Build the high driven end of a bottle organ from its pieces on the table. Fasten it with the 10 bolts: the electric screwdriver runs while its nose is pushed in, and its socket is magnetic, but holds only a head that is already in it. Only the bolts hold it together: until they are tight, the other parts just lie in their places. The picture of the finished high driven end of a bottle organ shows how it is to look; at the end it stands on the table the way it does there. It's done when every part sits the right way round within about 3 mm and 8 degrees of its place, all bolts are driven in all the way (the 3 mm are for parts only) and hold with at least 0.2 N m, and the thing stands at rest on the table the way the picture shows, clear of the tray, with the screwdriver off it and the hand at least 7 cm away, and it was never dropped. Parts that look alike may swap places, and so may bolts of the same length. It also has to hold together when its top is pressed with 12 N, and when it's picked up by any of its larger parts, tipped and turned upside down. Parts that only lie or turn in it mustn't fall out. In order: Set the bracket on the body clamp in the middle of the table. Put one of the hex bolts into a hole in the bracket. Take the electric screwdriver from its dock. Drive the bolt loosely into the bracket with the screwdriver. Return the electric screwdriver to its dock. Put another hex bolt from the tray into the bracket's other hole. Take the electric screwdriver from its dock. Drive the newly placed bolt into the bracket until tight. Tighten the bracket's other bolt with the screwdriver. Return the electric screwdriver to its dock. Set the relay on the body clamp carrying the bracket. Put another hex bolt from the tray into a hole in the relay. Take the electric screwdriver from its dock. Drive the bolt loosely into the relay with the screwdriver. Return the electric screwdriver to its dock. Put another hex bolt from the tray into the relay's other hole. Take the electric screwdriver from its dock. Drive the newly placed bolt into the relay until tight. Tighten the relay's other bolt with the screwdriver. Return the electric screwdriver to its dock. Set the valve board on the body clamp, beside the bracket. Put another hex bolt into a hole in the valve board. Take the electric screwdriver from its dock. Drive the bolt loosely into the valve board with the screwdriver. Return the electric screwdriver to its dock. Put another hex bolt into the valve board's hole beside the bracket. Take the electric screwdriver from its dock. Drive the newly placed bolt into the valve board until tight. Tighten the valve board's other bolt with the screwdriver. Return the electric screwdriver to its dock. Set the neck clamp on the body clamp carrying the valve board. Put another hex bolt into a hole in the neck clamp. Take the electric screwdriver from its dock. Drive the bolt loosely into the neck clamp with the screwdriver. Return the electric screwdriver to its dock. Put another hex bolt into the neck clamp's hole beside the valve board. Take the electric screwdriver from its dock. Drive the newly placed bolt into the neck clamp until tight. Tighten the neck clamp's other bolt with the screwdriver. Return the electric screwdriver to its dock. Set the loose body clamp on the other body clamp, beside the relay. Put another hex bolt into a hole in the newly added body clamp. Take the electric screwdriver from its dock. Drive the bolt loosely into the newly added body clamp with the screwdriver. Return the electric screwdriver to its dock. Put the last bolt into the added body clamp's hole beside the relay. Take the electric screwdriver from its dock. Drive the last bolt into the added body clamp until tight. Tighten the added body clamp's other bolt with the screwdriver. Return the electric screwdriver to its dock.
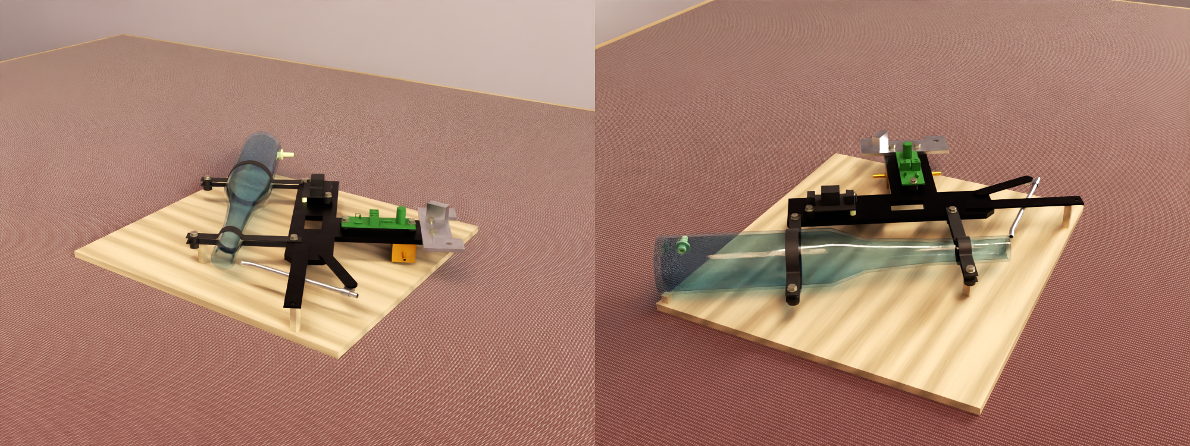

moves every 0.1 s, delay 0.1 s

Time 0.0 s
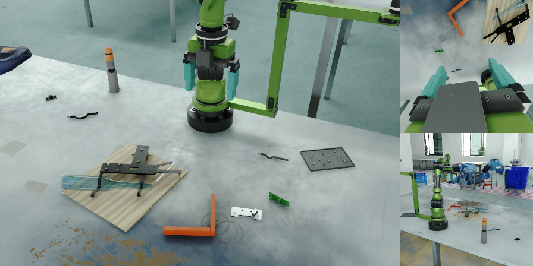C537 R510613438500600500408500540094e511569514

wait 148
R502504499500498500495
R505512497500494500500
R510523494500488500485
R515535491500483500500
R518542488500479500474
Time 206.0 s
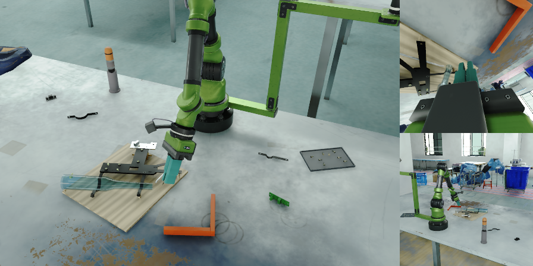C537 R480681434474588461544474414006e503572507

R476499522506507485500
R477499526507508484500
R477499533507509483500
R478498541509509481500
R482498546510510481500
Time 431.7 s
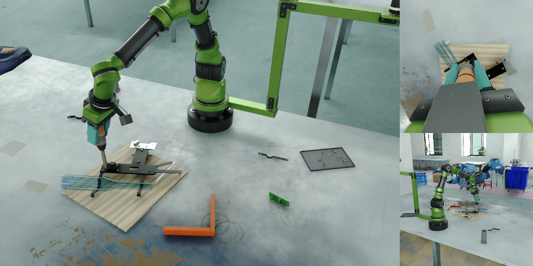C537 R430661456472595513542500591035e498576499

hold
hold
hold
R500502500
R500500500
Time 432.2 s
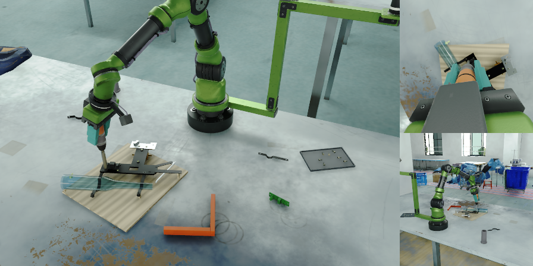C537 R430661456472595513542500591035e498576499

R500500500
hold
R500501500
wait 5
R500500500
R500499500
R500498500
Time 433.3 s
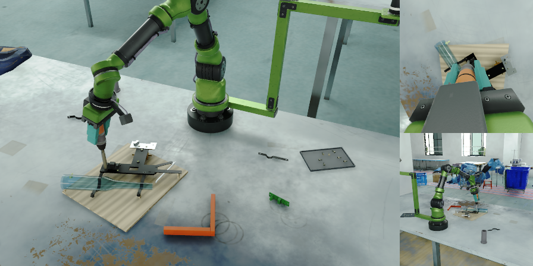C537 R431661456472595513542500591035e498576500

R500497500
R500496500
R500496500
hold
hold
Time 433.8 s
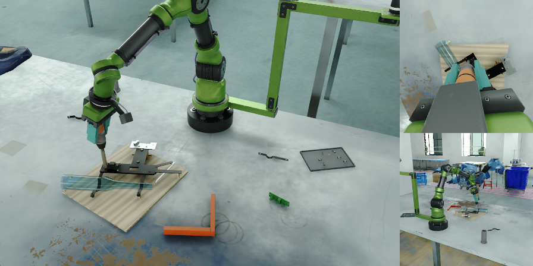C537 R431660456472595513542500591035e498576500

hold
Re503501496
hold
hold
hold
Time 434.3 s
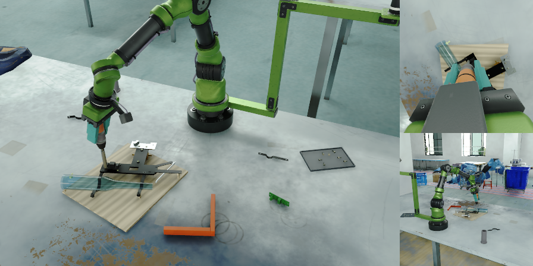C537 R431660456472595513542500591035e499576499

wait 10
R500497500
R500489500
R499482503
R498481514
R497483527
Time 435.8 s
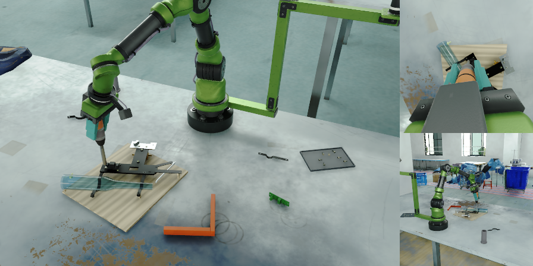C537 R430657456472595513542500591035e499575501

R495486539
R493488546501501500500
R490489550
R489490551500501500500
R490492550
